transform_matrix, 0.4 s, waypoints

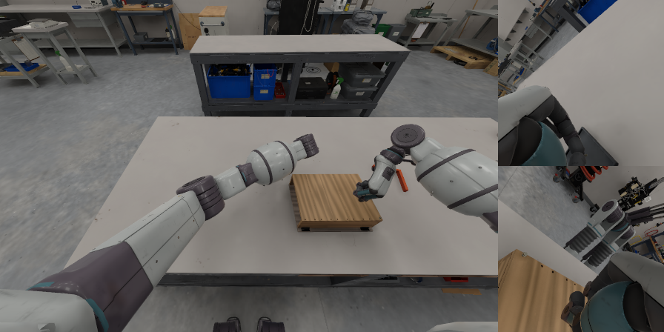R 517 -413 132, 16 38 -91, -91 41 1, 0, tips 47 77 128, 30 53 81, 7 50 80. L 748 -127 33, -12 26 -96, -84 -54 -4, 0, tips 25 -50 132, 28 -67 135, 9 -54 85. Base. Head 0 50. Camera 177 0 708, 64 0 -77, 0 -100 0
right matrix: -0.375 -0.914 0.155 0.517 -0.832 0.406 0.379 -0.413 -0.409 0.013 -0.912 0.132; gripper: 0.000; thumb: 0.047 0.077 0.128; index: 0.030 0.053 0.081; middle: 0.007 0.050 0.080
left matrix: 0.525 -0.843 -0.117 0.748 -0.804 -0.536 0.256 -0.127 -0.279 -0.040 -0.960 0.033; gripper: 0.000; thumb: 0.025 -0.050 0.132; index: 0.028 -0.067 0.135; middle: 0.009 -0.054 0.085
base: 0.000 0.000 0.000
head: -0.001 0.874

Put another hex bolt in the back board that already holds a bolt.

right matrix: -0.375 -0.914 0.155 0.517 -0.832 0.406 0.379 -0.412 -0.409 0.013 -0.912 0.132; thumb: 0.047 0.080 0.126; index: 0.030 0.052 0.081; middle: 0.007 0.050 0.081
left matrix: 0.325 -0.940 -0.105 0.699 -0.896 -0.342 0.282 -0.124 -0.301 0.003 -0.954 0.052; thumb: 0.025 -0.051 0.132; index: 0.028 -0.065 0.134; middle: 0.009 -0.054 0.084
